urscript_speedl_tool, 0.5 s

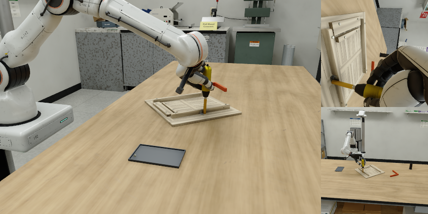R 168 278 996, 66 60 45, -56 -1 83, 24, tips 21 44 176, 34 90 178, 8 88 178, -14 61 80, -31 59 73. Base. Camera 1167, 0 34 94, 100 1 0

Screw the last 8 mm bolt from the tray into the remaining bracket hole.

speedl(in_tool([-0.002, 0.000, -0.001, 0.00, 0.00, 0.00]), a=5)
rq_move(237)
set_thumb([0.002, -0.008, 0.004])
set_index([0.001, 0.004, 0.003])
set_middle([0.000, 0.003, 0.003])
set_ring([0.000, 0.000, 0.000])
set_little([-0.001, 0.002, -0.002])
set_base([0.000, 0.000, 0.000])
